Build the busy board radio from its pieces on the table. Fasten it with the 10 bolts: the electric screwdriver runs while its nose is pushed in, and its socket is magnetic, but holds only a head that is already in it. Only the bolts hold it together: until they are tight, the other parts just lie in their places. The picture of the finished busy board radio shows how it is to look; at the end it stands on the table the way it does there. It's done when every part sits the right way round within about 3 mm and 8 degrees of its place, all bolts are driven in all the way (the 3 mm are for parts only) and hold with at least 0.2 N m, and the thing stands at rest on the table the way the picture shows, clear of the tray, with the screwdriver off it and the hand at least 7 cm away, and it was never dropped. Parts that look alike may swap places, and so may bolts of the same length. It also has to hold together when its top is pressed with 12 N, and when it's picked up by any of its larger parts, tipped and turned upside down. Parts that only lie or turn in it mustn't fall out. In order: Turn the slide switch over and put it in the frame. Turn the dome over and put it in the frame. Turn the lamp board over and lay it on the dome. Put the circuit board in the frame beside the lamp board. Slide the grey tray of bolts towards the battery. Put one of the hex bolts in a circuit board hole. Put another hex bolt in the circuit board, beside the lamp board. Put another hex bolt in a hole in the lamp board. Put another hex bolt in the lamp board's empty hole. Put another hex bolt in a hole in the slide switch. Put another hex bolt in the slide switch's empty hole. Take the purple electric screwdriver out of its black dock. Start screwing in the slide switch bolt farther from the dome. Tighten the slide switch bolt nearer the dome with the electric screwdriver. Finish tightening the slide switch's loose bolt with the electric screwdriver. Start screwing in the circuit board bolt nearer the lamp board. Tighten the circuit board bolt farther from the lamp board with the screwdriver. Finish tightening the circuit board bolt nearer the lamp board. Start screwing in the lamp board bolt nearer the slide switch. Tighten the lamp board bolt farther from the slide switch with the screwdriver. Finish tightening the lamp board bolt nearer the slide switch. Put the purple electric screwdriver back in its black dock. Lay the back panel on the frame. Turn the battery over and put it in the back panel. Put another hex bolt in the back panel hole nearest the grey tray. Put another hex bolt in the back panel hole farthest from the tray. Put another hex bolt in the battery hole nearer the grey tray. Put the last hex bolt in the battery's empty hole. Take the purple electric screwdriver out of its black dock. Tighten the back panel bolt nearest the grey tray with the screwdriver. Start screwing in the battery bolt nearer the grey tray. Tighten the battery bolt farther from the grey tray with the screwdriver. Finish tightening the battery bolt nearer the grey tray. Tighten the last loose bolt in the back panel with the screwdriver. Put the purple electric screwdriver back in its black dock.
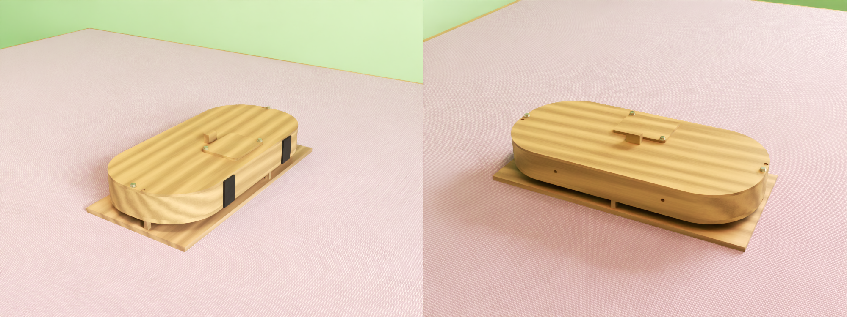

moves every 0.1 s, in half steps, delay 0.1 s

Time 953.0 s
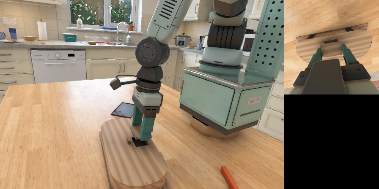C520 R503570361492600497532500405067e540436362

R500514500
R500510500
hold
hold
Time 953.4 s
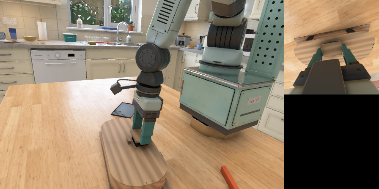C520 R504573361492600497532500405067e537437363

hold
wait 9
R497506499
R497510499
R499510498
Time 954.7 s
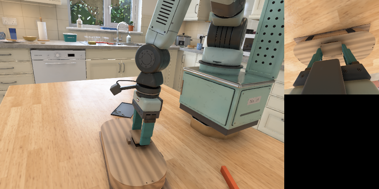C520 R503573361492600497532500405067e536438363

hold
R500502500
R503502501
R503504501501502496500
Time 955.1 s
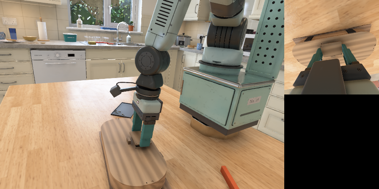C520 R503574361492600497532500405067e535439363

R500504500503502490500
R497504499502500489500
R497502499503500490500
R500504500
